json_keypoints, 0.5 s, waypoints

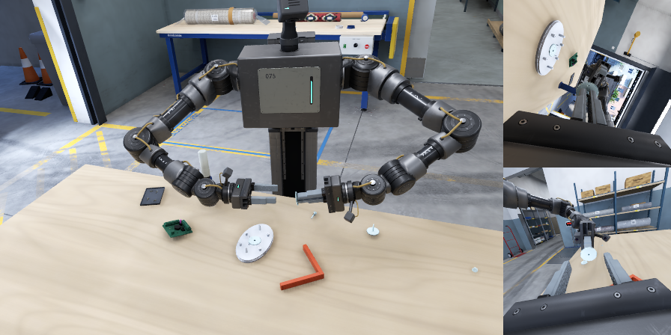R 471 -38 184, 0 100 -1, 100 0 8, 61. L 472 50 172, 0 -99 -16, 14 -16 98, 5. Base. Camera 1415 72 865, -84 -15 -52, -13 99 -7
{"right": {"points": [471.1, -158.0, 185.3, 430.8, -38.1, 181.0, 511.4, -38.0, 187.3]}, "left": {"points": [472.1, 168.6, 191.3, 473.8, 48.1, 184.5, 470.4, 52.2, 159.7]}, "base": [0.0, 0.0, 0.000]}

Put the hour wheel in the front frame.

{"right": {"points": [470.4, -157.1, 184.6, 430.1, -37.1, 180.7, 510.7, -37.1, 187.2]}, "left": {"points": [469.9, 134.3, 184.5, 469.8, 14.3, 194.8, 469.7, 14.3, 174.7]}}
